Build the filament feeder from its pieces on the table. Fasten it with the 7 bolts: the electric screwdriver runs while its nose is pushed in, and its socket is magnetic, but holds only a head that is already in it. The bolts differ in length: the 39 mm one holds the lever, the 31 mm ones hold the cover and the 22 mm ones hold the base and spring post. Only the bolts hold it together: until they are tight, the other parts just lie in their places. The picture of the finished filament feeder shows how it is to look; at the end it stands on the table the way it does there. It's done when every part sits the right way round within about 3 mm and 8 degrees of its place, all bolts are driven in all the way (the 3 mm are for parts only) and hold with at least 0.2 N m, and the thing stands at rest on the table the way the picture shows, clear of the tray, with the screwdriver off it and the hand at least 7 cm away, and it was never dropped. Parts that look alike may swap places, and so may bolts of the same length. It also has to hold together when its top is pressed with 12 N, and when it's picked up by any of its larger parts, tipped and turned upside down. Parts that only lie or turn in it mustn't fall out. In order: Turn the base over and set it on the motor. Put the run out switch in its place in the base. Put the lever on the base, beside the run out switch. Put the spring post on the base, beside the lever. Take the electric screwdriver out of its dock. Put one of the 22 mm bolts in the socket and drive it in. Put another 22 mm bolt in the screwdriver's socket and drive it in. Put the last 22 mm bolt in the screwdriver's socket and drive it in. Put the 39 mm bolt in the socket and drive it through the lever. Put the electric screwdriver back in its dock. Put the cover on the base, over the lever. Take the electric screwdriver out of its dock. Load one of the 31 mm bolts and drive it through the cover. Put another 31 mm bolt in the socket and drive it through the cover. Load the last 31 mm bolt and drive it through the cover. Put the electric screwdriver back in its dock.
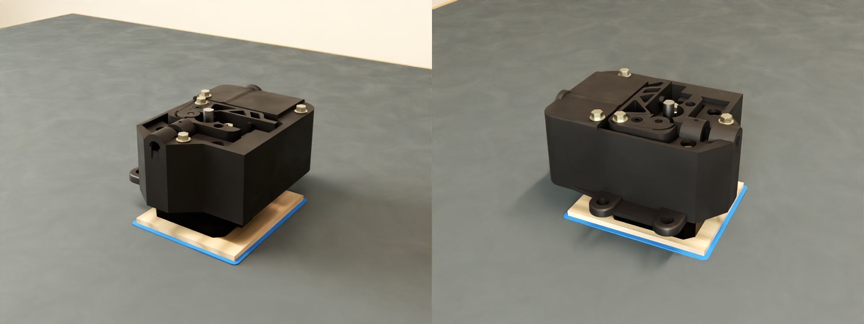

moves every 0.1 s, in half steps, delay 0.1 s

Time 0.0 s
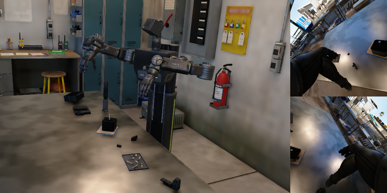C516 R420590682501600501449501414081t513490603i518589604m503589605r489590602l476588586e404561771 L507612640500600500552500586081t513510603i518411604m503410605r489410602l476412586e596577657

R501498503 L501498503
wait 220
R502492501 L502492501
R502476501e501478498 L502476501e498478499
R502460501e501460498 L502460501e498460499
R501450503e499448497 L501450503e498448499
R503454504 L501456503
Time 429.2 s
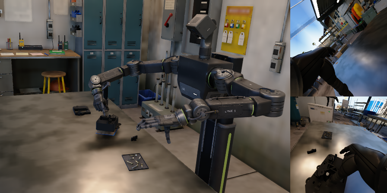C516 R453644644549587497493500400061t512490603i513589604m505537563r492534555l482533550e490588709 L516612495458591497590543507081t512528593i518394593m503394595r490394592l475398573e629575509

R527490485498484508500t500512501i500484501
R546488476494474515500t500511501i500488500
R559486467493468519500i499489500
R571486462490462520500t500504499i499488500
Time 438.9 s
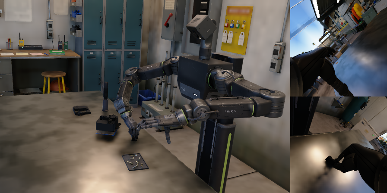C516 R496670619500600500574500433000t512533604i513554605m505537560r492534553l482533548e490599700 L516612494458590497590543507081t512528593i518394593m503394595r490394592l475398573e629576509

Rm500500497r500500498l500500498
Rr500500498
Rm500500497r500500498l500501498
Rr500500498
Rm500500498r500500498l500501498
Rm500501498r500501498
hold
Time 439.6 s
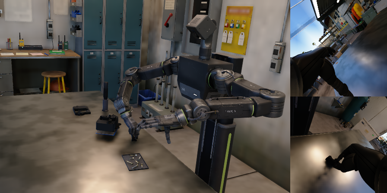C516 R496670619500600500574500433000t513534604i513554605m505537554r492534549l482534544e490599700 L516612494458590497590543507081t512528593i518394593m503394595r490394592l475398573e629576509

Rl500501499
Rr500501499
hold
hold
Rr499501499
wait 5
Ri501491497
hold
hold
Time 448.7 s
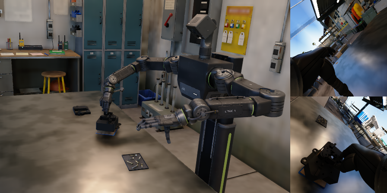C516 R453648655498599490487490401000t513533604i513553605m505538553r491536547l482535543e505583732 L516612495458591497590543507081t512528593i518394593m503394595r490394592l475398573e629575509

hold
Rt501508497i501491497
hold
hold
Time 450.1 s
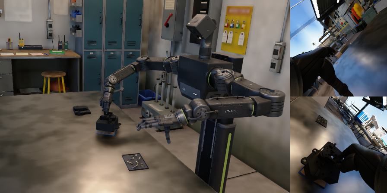C516 R453648655498599490487490401000t513533604i513553605m505538553r491536547l482535543e505583732 L516612495458591497590543507081t512528593i518394593m503394595r490394592l475398573e629575509

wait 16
Rt500508498
hold
hold
Rt501508497
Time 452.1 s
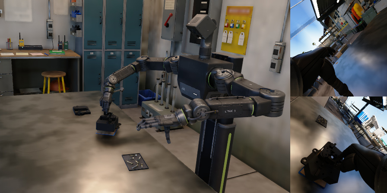C516 R453648655498599490487490401000t512533605i513553605m505538553r491536547l482535543e505583732 L516612495458591497590543507081t512528593i518394593m503394595r490394592l475398573e629575509

hold
hold
hold
hold
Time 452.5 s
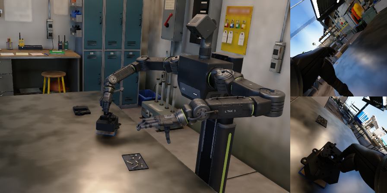C516 R453648655498599490487490401000t512533604i513553605m505538553r491536547l482535543e505583732 L516612495458591497590543507081t512528593i518394593m503394595r490394592l475398573e629575509

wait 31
R501502502499498496500
R499504502500496494500
R500510500
R502512501
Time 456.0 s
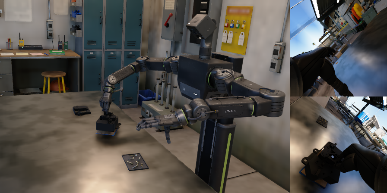C516 R453648655500599490488490401000t512533604i513553605m505538553r491536547l482535543e505584731 L516611495458590497590543507081t512528593i518394593m503394595r490394592l475398573e629575509

R502512501
R501510502
R501508502
R501506502
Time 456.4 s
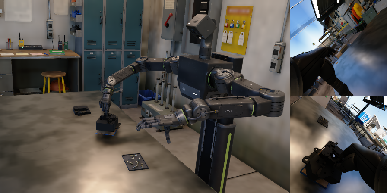C516 R453650655501599490488490401000t512533604i513553605m505538553r491536547l482535543e504584730 L516612495458591497590543507081t512528593i518394593m503394595r490394592l475398573e629575509

R501504502
R501504502
R502504501
R502506501
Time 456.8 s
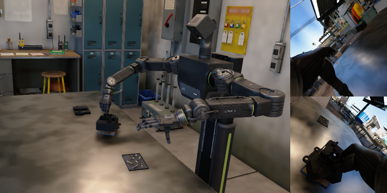C516 R452651655501599490488490401000t512533604i513553605m505538553r491536547l482535543e504585730 L516612495458591497590543507081t512528593i518394593m503394595r490394592l475398573e629575509

R502498501
hold
hold
hold
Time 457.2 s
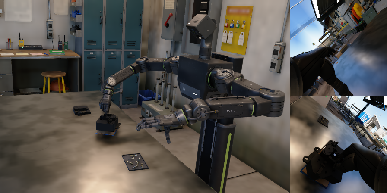C516 R453651655501599490488490401000t513533604i513553605m505538553r491536547l482535543e504585730 L516612495458591497590543507081t512528593i518394593m503394595r490394592l475398573e629575509

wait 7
R502500501
R502502501
R504504501
hold
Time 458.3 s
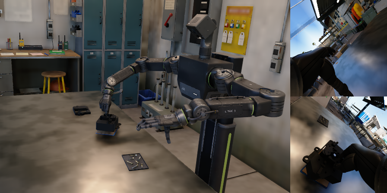C516 R453651655501599490488490401000t513533604i513553605m505538553r491536547l482535543e504585730 L516612495458591497590543507081t512528593i518394593m503394595r490394592l475398573e629575509

R504502501
hold
hold
hold
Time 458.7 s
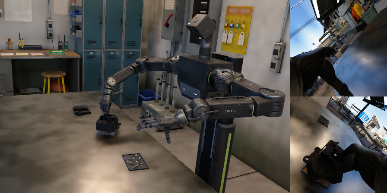C516 R453652655501599490488490401000t513533604i513553605m505538553r491536547l482535543e504585730 L516612495458590497590543507081t512528593i518394593m503394595r490394592l475398573e629575509

R501502502
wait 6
Re508530500
hold
hold
hold
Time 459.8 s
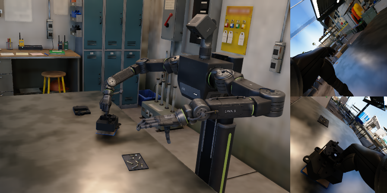C516 R453652655501599490488490401000t513533604i513553605m505538553r491536547l482535543e505588730 L516612495458590497590543507081t512528593i518394593m503394595r490394592l475398573e629575509

R502502501
hold
hold
Rt500507498
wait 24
Ri502491497
hold
hold
hold
hold
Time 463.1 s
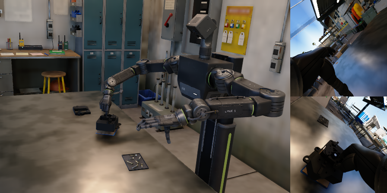C516 R453652655501599490488490401000t513533604i513553605m505538553r491536547l482535543e506589731 L516612495458591497590543507081t512528593i518394593m503394595r490394592l475398573e629575509

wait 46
R502500501
R502498501t500504499i501495499
Rt500501500i500499500
Rt500499500i500501500
Rt500498500i500502500
Rt500498500i500502500
Rt500497500i500503500
Rt500495500m500499502r500500501l500500501
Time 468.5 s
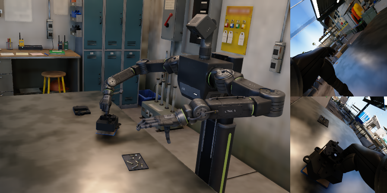C516 R453652655501599490488490401003t513531605i513555605m505538553r491536547l482535543e506589731 L516612495458591497590543507081t512528593i518394593m503394595r490394592l475398573e629575509

Rt500493500i500501500m500499505r500499503l500499503
Ri499499500m500499506r501497504
Ri499498500m500500505r500499505l501498504
R501490502m500500504l500499502
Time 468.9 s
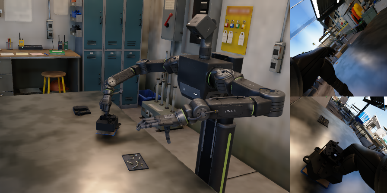C516 R453652655501599490488490401010t513525605i513557605m505537557r491534549l482534545e506589730 L516611495458591497590543507081t512528593i518394593m503394595r490394592l475398573e629575509

R499474502m500500502r500499503
R499458502i500499500m500500502r500500502l500500501
R502450501r500500502
R504456499l501500503
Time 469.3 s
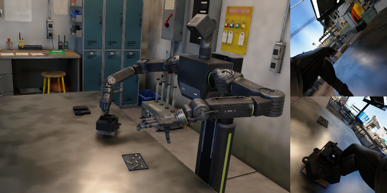C516 R453649655501599490488490401010t512523605i512556605m506536561r492533553l482533547e506587731 L516612495458591497590543507081t512528593i518394593m503394595r490394592l475398573e629575509

R502472501m500500501r500500501l500500501
Rr500500501l500500501
Rl500500501
hold
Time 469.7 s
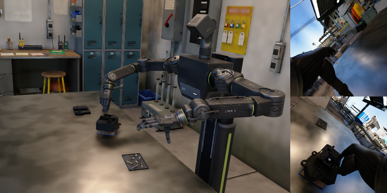C516 R453643655501600490488490401010t512523605i512556605m506536562r492534555l482533549e506586732 L516611495458590497590543507081t512528593i518394593m503394595r490394592l475398573e629575509

hold
hold
hold
hold
hold
hold
hold
hold
hold
R502498501
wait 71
E499500
E486496
E459489
E424480
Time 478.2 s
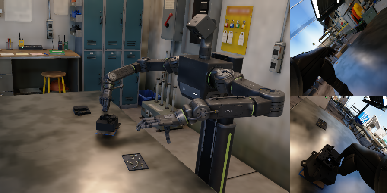C516 R453643655501599490488490401010t512523605i512556605m506536562r492534556l482533550e506586732 L516612495458591497590543507081t512528593i518394593m503394595r490394592l475398573e629575509

E395472
E380468
E383468
E404474
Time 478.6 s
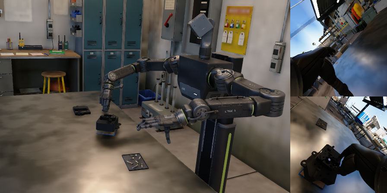C516 R453643655501599490488490401010t512523605i512556605m506536562r492534556l482533550e506586732 L516612495458591497590543507081t512528593i518394593m503394595r490394592l475398573e629575509

E438483
hold
hold
hold
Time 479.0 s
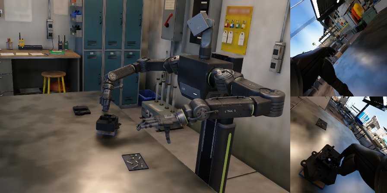C516 R453643655501599490488490401010t512523605i512556605m506536562r492534556l482533550e506586732 L516611495458591497590543507081t512528593i518394593m503394595r490394592l475398573e629575509

hold
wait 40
Rt500497500i500503501m500500502
Rt500488502i500513502m499501513r500499508l501499503
Rt500477501i501521501m498515532r499506529l501497517
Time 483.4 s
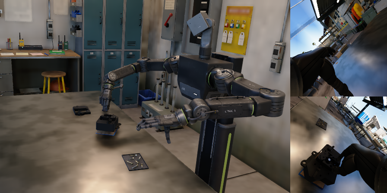C516 R453643655501599490488490401012t512522605i512558606m506536564r492534556l482533550e506586732 L516612495458591497590543507081t512528593i518394593m503394595r490394592l475398573e629575509

Rt500472499i504526499m497543539r498528544l498515537
Rt500477497i504520498m498547529r498550537l493545535
Ri504512497m500537510r499546518l493551519
Rm501519500r500530502l495539499
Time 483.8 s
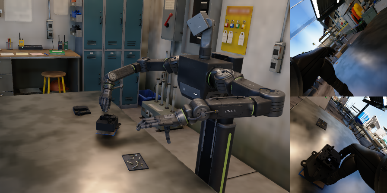C516 R453643655501599490488490401077t512493604i516586605m503578606r489569604l478559592e506586732 L516612495458591497590543507081t512528593i518394593m503394595r490394592l475398573e629575509

Rr500514498l500516495
Rl501508496
Rm500501500
hold
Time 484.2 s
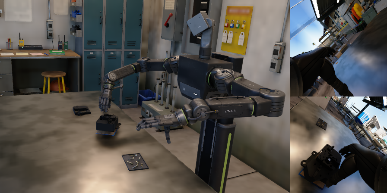C516 R453643655501599490488490401081t512489603i518589604m504590605r489590602l477586587e506586732 L516612495458591497590543507081t512528593i518394593m503394595r490394592l475398573e629575509

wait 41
R502494504498502501500t500502501i500498501m500498500r500498500l500499501
R504484512496508500500
R503472523491518500500
R503456534487528500500
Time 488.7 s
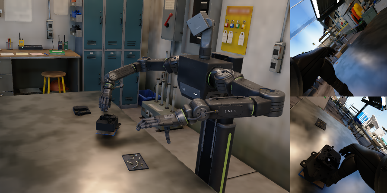C516 R453642656501599489486489402081t512491604i518588605m504588605r489588602l477587586e507585733 L516612495458591497590543507081t512528593i518394593m503394595r490394592l475398573e629575509

R503446541482536500500
R502440548479540499500
R501438551479542499500
R500438549479542499500
